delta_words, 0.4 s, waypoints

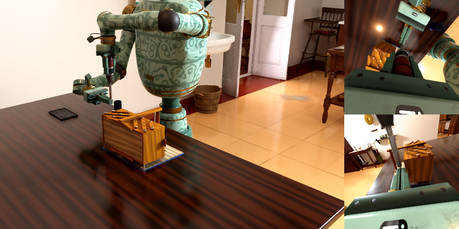R -280 592 1707, 75 12 -65, -65 0 -76, 2. L -272 444 1701, 0 100 0, 52 0 86, 35. Base. Camera 757, 0 36 93, 100 -1 0

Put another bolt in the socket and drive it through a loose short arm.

R up 6 away 1 tipaway 0 close 2 L up 1 close 10
